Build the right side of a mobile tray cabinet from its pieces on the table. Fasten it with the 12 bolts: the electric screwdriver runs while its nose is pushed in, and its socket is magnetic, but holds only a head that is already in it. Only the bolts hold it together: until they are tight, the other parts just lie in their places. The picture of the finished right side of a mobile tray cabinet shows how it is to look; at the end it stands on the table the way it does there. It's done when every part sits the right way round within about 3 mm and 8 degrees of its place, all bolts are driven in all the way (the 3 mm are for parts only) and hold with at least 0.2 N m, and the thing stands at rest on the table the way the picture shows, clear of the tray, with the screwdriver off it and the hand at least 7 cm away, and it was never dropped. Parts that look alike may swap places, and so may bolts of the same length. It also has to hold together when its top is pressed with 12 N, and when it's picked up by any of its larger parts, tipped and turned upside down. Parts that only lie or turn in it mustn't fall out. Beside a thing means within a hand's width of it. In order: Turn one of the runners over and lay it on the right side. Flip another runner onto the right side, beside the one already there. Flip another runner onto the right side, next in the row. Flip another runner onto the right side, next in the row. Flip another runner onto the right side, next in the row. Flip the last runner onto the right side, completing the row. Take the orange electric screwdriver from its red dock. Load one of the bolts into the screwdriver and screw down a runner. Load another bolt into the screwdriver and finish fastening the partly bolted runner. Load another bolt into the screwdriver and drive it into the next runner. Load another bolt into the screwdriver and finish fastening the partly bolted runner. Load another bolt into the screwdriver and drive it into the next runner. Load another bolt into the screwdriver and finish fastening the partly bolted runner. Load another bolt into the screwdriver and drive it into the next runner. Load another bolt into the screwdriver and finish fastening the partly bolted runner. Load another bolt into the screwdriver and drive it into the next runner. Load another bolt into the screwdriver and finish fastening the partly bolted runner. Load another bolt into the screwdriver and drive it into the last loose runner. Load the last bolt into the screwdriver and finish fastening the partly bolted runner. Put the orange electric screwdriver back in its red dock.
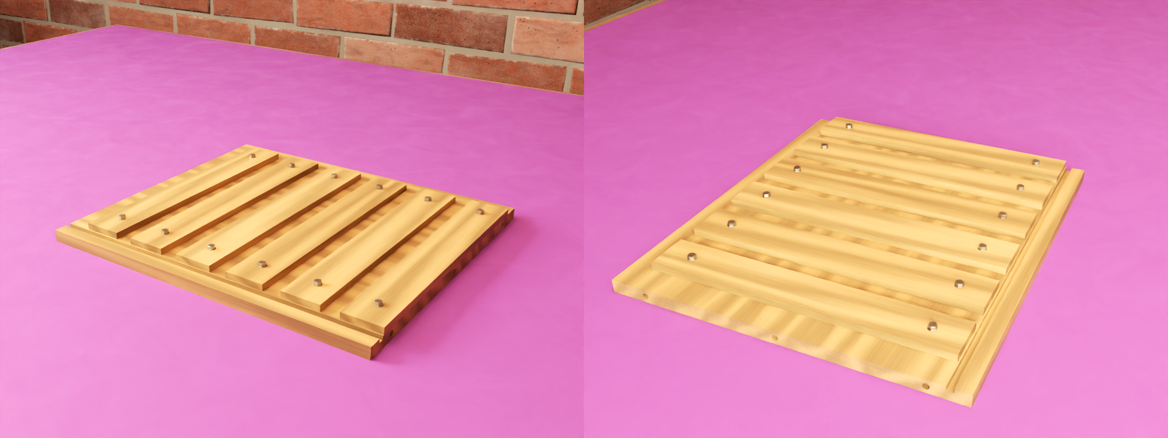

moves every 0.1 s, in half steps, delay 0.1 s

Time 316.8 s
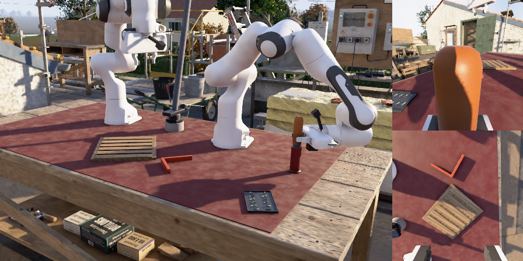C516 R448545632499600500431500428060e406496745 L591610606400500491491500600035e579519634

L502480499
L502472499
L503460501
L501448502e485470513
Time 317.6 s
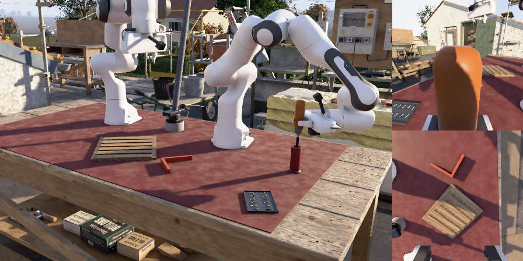C516 R448545632499600500431500428060e406496745 L592593607400501491491500600035e575509640

L479444503498504501500
L465450508498506501500
L449460511500510500500
L432470513500512500500
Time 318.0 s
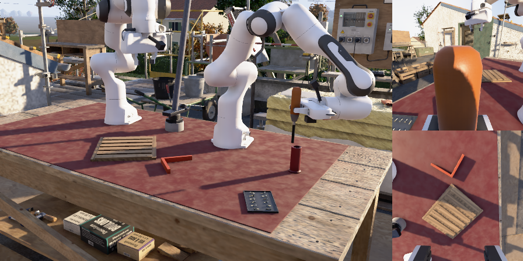C516 R448545632499600500431500428060e406496745 L586581608400500495495500600035e569501646

L419482511500514500500
L412490511500516500500
L405494507499518498500
L398494502499518498500
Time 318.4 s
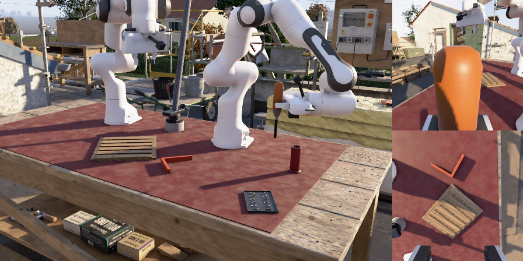C516 R448545632499600500431500428060e406496745 L568578610400500505505500600035e561494652

L394494500501518497500
L394494495502518499500
L398494493500518500500
L402496493500518500500
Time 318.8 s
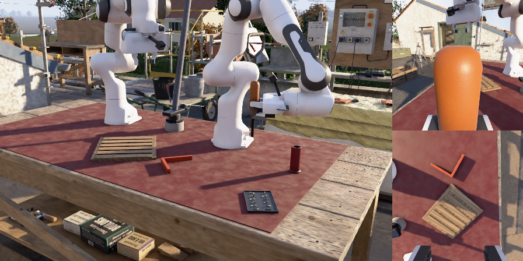C516 R448545632499600500431500428060e406496745 L546577609402500519519500598035e553489658

L403498499499516498500
L400496506499516498500
L398496511499518498500
L399496516500518500500
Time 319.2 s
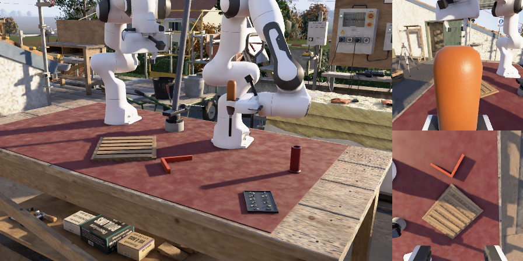C516 R448545632499600500431500428060e406496745 L525576610405501532532500595035e547486661

L404496524500516500500
L408496529500516500500
L409494535498516501500
L409496542500516500500
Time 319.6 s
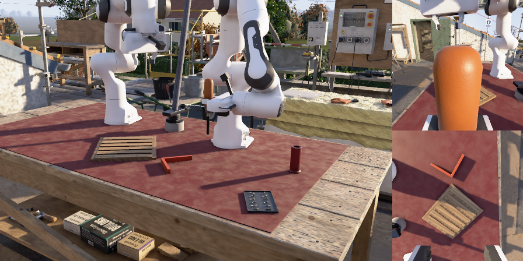C516 R448545632499600500431500428060e406496745 L504576616410500544544500590035e542484664

L405494544499516498500
L404494545499518498500
L404494542500518500500
L408494533500516500500
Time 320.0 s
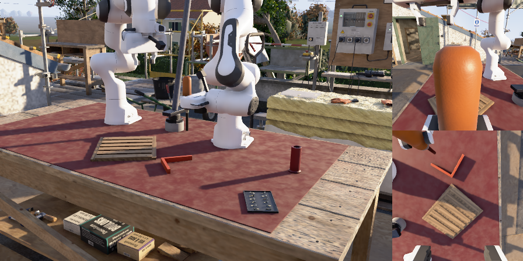C516 R448545632499600500431500428060e406496745 L484575625417501555555500583035e537483669

L407496527500516500500
L402496525498516501500
L403496523500516500500
L410494516500514500500
